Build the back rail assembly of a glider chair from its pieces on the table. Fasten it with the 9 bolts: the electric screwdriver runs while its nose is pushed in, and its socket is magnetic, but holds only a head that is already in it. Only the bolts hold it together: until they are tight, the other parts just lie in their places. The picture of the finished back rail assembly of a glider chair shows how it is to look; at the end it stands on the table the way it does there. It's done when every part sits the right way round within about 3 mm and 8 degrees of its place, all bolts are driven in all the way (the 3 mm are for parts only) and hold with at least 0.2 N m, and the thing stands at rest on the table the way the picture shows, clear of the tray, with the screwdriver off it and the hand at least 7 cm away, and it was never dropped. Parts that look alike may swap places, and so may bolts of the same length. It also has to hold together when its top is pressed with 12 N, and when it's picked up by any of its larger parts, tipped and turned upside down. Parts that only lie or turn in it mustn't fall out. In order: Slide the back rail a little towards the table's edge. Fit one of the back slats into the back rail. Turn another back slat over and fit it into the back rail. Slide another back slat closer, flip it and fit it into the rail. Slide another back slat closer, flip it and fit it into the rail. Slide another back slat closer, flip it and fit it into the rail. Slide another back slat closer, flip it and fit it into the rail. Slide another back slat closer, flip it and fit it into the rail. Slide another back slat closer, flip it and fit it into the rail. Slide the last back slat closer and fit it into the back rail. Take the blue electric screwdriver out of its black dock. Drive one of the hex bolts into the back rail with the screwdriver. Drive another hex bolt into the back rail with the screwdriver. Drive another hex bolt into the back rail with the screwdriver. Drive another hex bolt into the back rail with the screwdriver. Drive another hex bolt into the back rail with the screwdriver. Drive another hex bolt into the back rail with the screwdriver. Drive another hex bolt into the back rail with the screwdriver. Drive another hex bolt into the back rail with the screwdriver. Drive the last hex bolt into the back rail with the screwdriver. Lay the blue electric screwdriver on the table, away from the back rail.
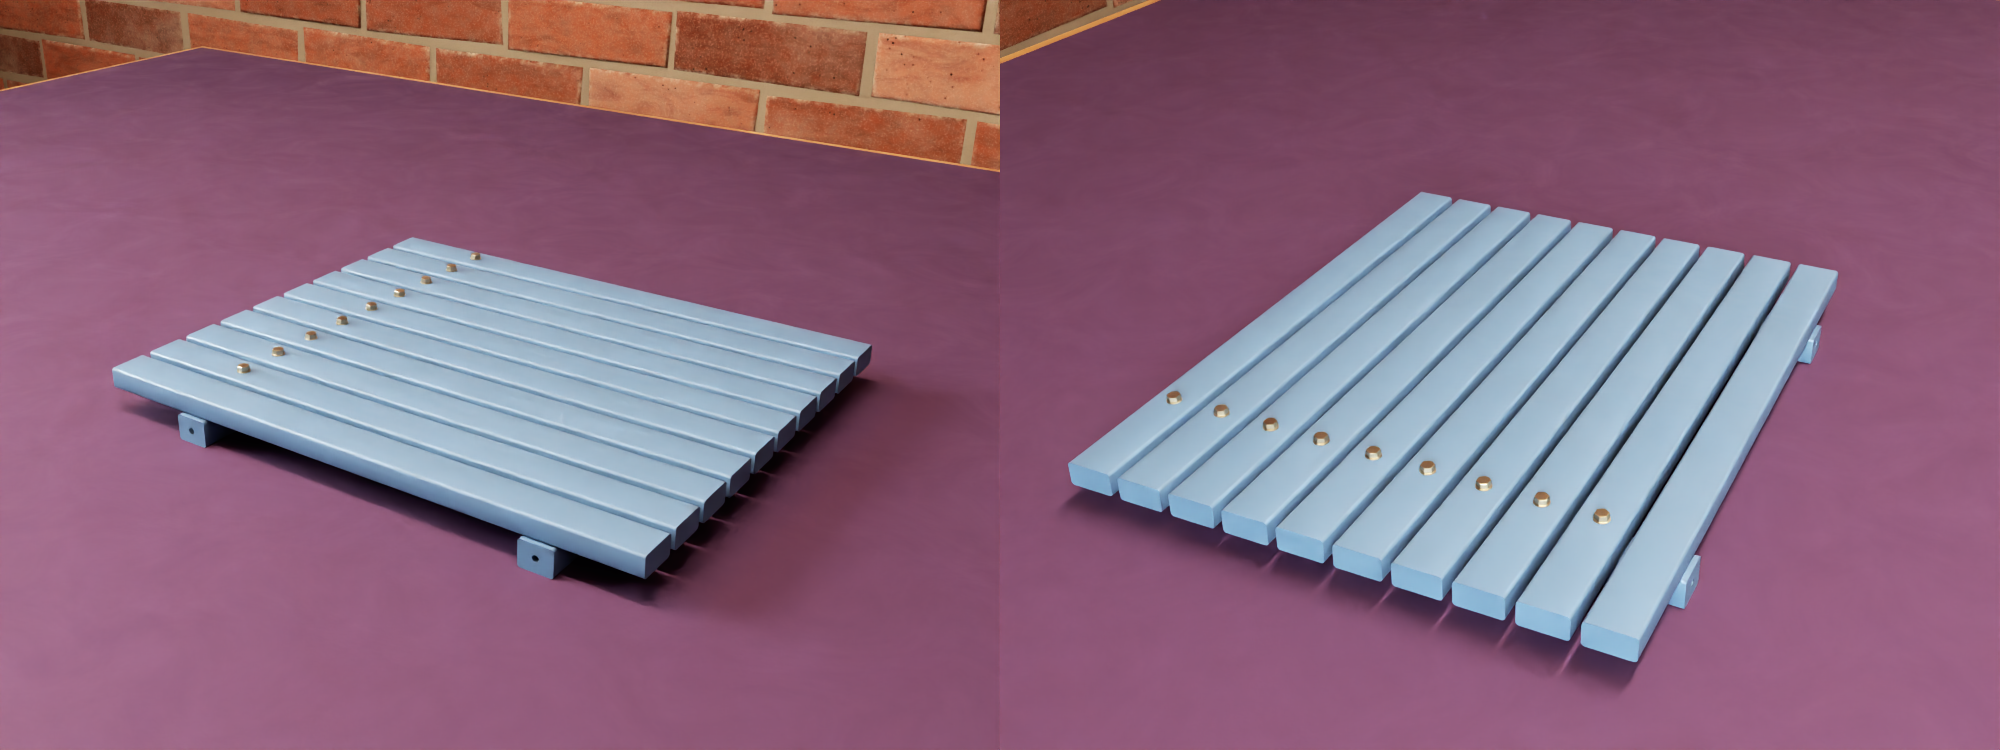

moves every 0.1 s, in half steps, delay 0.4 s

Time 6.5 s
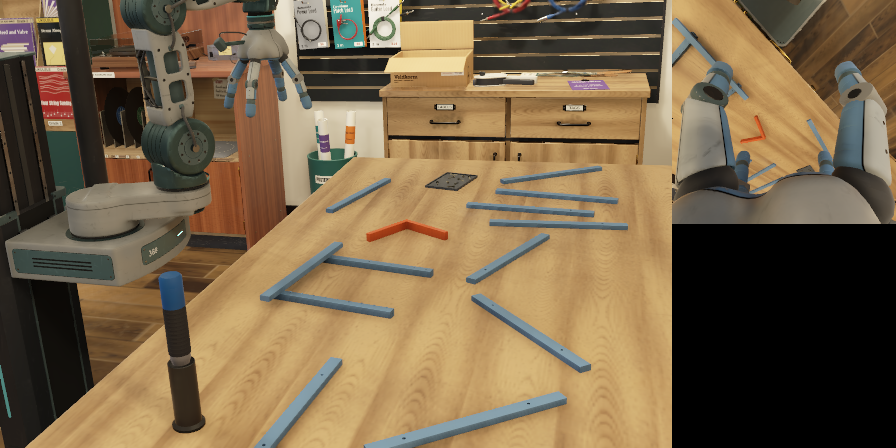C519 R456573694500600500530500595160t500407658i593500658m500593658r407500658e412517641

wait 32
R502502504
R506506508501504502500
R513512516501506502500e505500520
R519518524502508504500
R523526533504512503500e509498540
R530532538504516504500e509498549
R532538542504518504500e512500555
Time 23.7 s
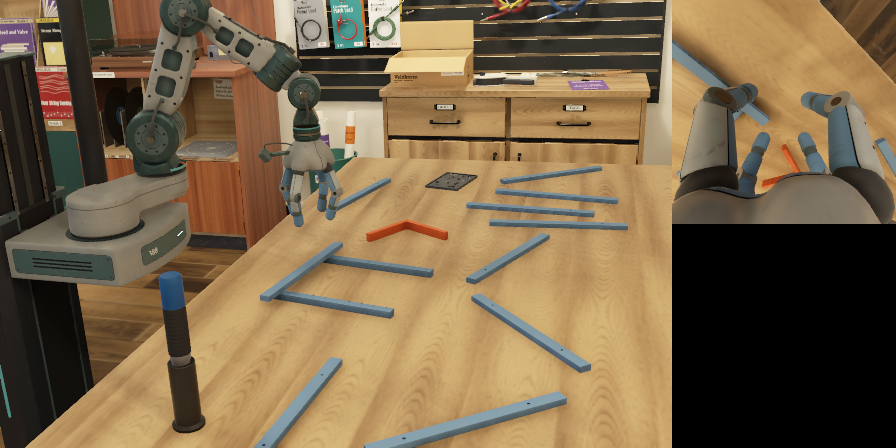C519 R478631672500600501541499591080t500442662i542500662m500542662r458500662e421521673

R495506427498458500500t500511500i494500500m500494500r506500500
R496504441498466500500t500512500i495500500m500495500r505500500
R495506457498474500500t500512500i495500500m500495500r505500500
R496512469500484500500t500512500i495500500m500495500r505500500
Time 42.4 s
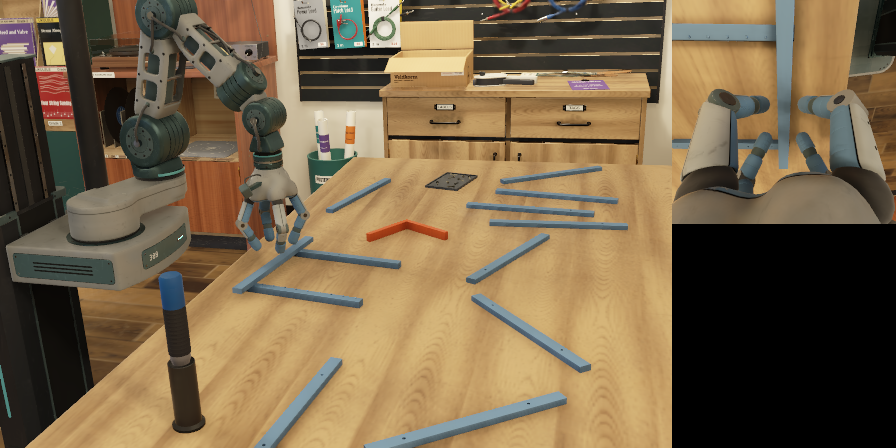C519 R459637647500600500465500594058t500461657i538500658m500539658r462500657e412522668

R500500500e485530506
R502502500e489524505
hold
hold
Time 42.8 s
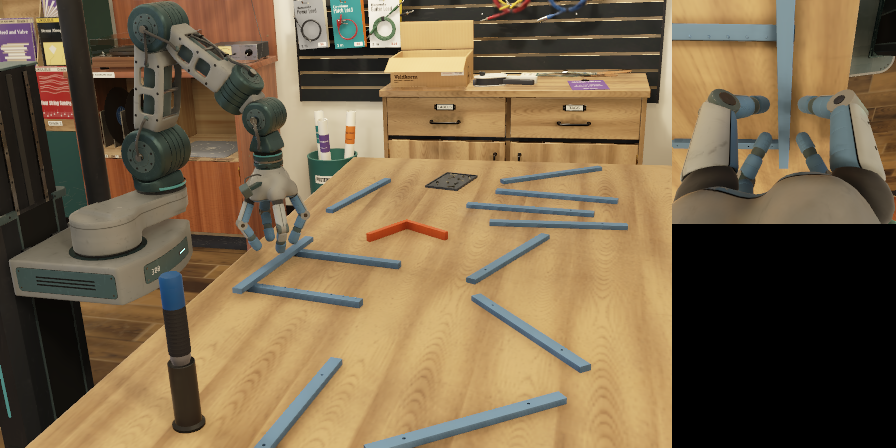C519 R459637647500600500466500594058t500461657i538500658m500539658r462500657e406529670

hold
hold
hold
hold
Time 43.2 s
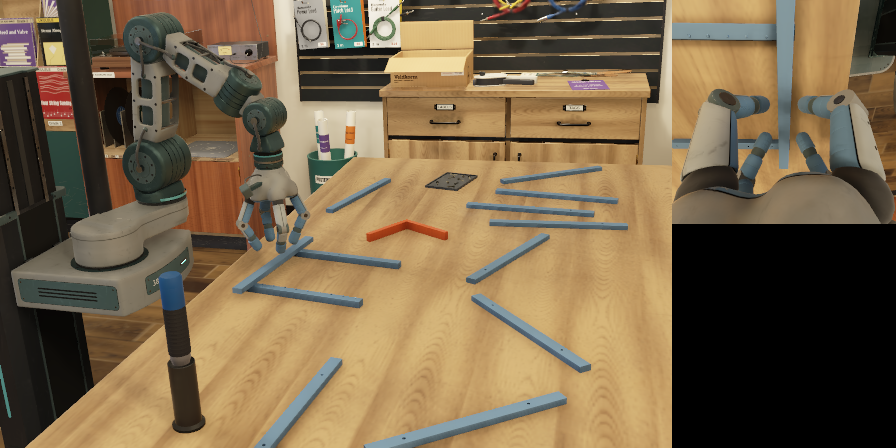C519 R459637647500600500466500594058t500461657i538500658m500539658r462500657e403533672

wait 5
R499496504500506500500
R502492512502514498500
R505492523504526499500
R508496531506536497500i501500500r499500500
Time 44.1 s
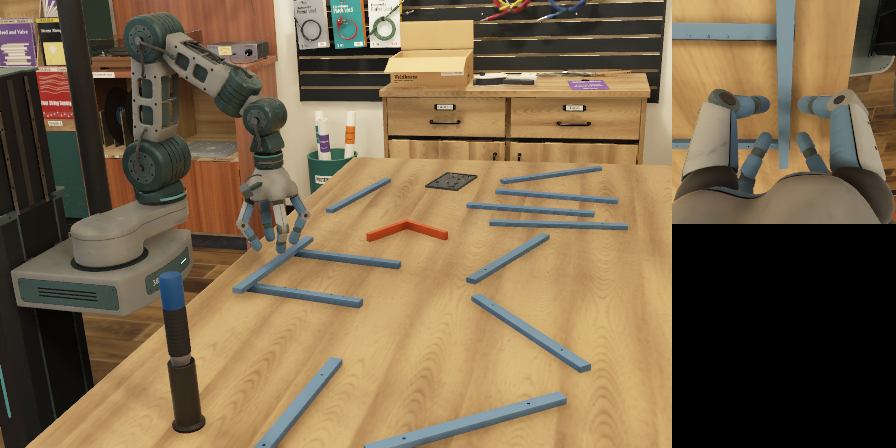C519 R459637647500600500465500594058t500461657i538500658m500539658r462500657e404533672

R509498541508548497500
R510498550512558498500
R511496554514564498500
R513496556514568498500t500499500m500501500
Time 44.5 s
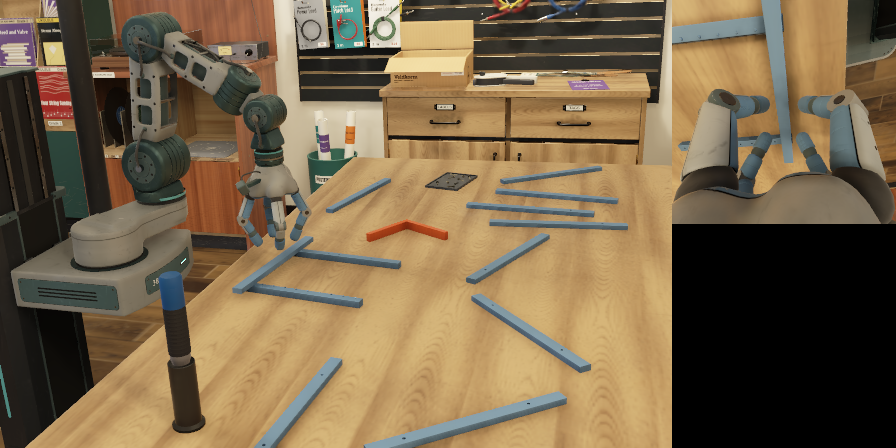C519 R460636651501600502479498598058t500461657i538500658m500539658r462500657e402533672

R512496560516570500500
R512498560518570502500
R512498560518568504500
R514496560518568504500i501500500r499500500
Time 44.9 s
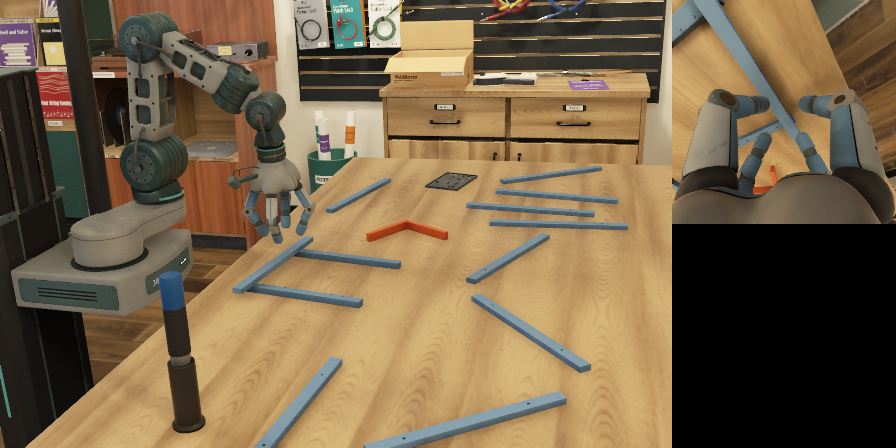C519 R462636662505599509521490597058t500461657i539500658m500539658r461500657e401533674

R514496560520568505500
R512496560521568507500
R512498560521568507500
R514498560523568509500t500499500m500501500
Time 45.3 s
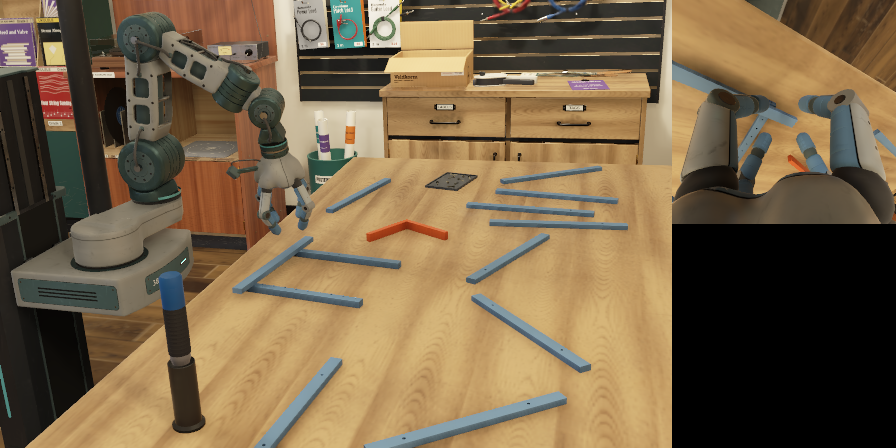C519 R465635675510598516566482573060t500461657i539500658m500540658r461500657e399533675

R513496558523566511500
R513496558525566511500e499508508
R512496560525566513500
R512498560526566515500i501500500r499500500
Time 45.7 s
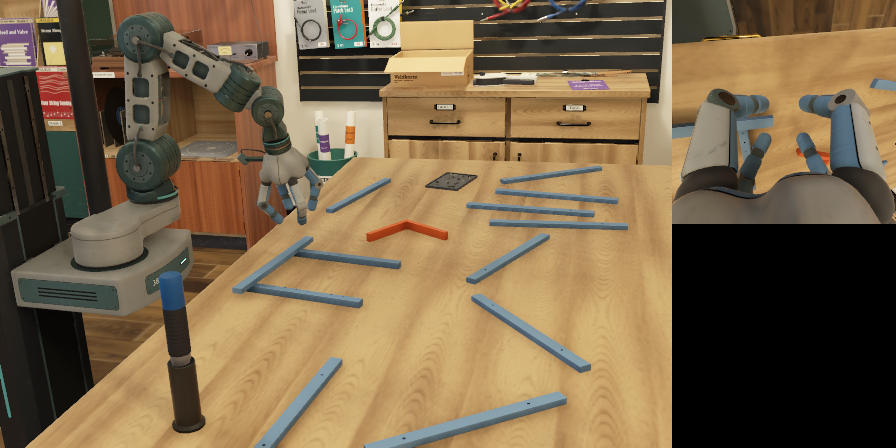C519 R468634688515596524593478530060t500460657i540500658m500540658r460500657e399533676

R517496559526564515500
R515498558526564515500
R512496560528564518500
R512496560528562520500t500499500m500501500
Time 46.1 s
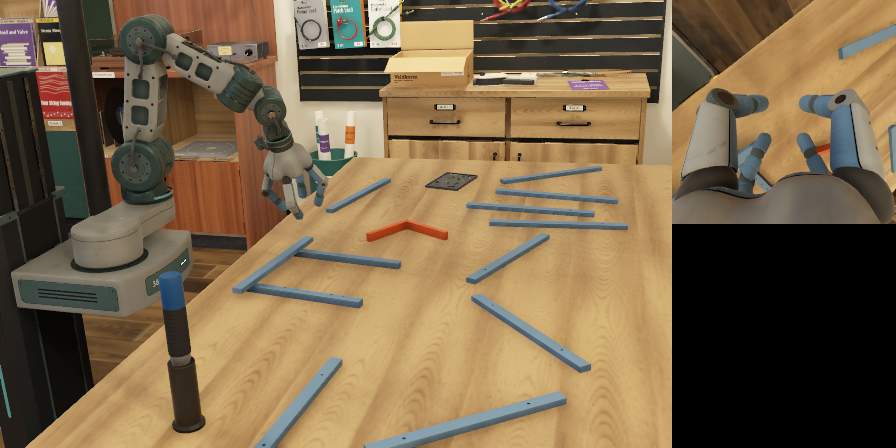C519 R471633701520593531597487479062t500460657i540500658m500540658r460500657e399534678

R514496560530560520500
R514498560530560520500
R518502563530554520500
R526504568528546516500
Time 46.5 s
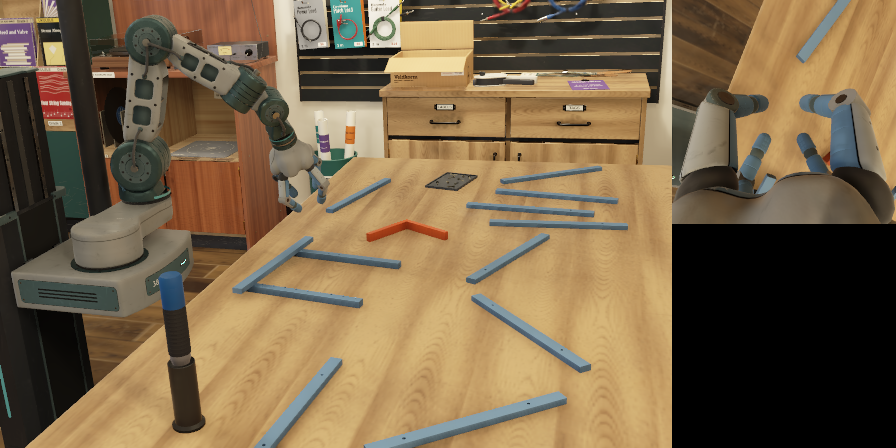C519 R474633714524589538577506437062t500460657i541500658m500540658r459500657e400535679

R530510566523534511500
R531514560518520504500
R533518557514510500500
R533520555513504496500
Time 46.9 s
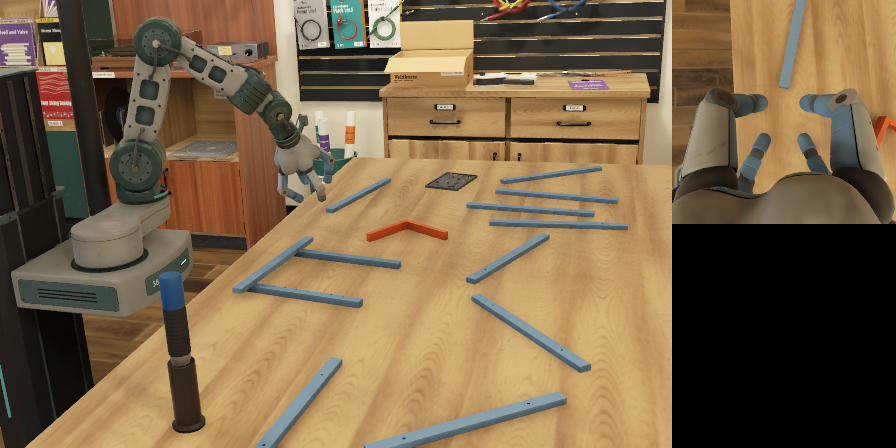C519 R478633727528584545543531415064t500459657i541500658m500541658r459500657e404536682

R532518550509502493500
R529514542507500495500
R522512533507500495500e520522517
R517510524
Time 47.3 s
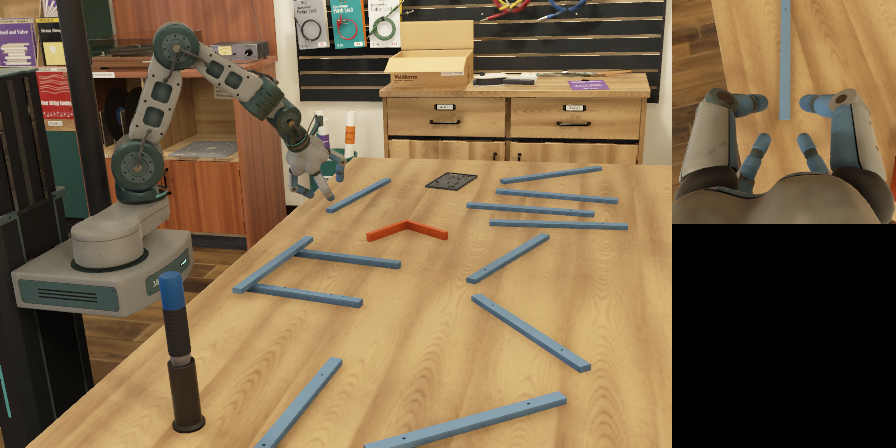C519 R485636741532580551530543415064t500459657i541500658m500541658r459500657e411539686

R510506519502500496500
R510504515
R507502509502500498500
R503502504
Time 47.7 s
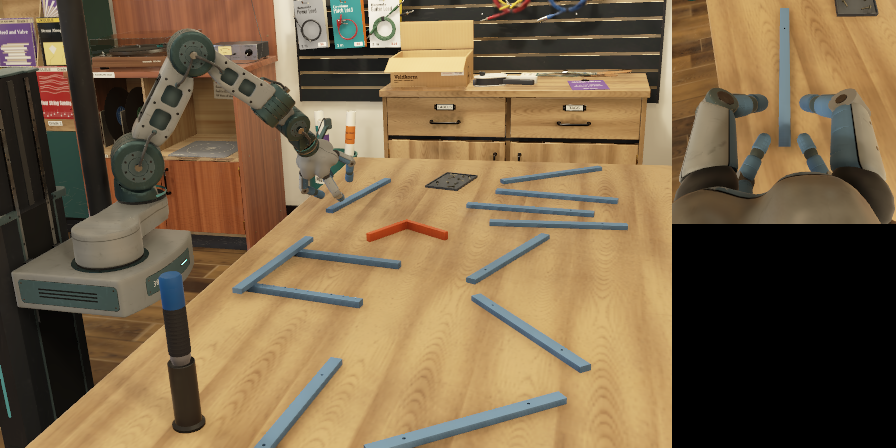C519 R490639749535576555531546417064t500459657i541500658m500541658r459500657e418544690

hold
hold
R500500500
hold
